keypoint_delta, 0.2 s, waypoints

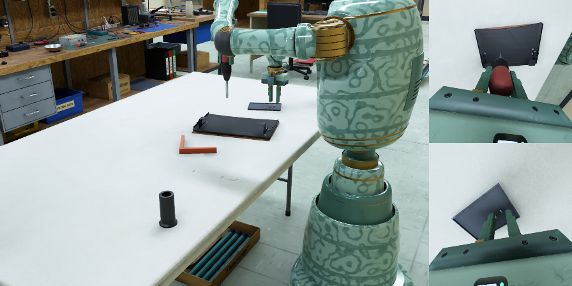R 258 607 1960, 0 100 0, 86 0 -52, 24. L 39 377 1727, 0 100 -1, 81 0 -59, 36. Base. Camera 648, -1 38 92, 100 2 0

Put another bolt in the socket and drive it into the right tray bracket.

R505521504506500495491501506 L500498499493501507508501495 B500501500
